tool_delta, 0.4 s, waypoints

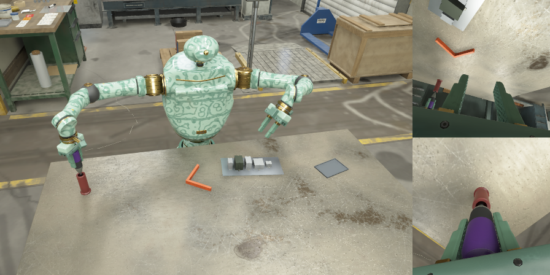R -557 904 1038, 0 100 0, -35 0 -94, 37. L 267 806 1136, -56 78 -29, 46 0 -89, 40. Base. Camera 1090, 1 59 80, 100 -1 0

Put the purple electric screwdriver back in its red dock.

R499500508500500500484 L500500500
